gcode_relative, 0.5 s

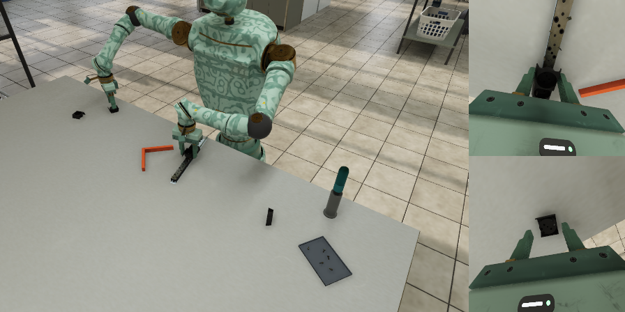R 340 -538 45, 0 0 -100, -43 -90 0, 58. L 416 25 37, 0 -1 -100, 26 -97 1, 45. Base. Camera 1176 735 866, -65 -42 -63, -56 83 3

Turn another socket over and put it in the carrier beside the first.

T2 G91 G1 X0.7 Y0.8 Z-3.9 A0.0 B0.0 C0.0 S35.1
